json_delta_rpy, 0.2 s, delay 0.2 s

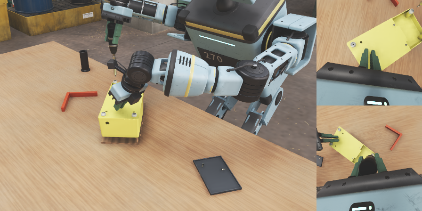R 509 -234 290, 35 2 -93, 4 -100 -1, 32. L 629 -52 137, 0 -56 -83, -100 0 0, 8. Base. Camera 1160 668 656, -61 -61 -51, -71 70 0

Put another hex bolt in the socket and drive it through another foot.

{"right": {"grip": 0.00}, "left": {"grip": 0.08}}
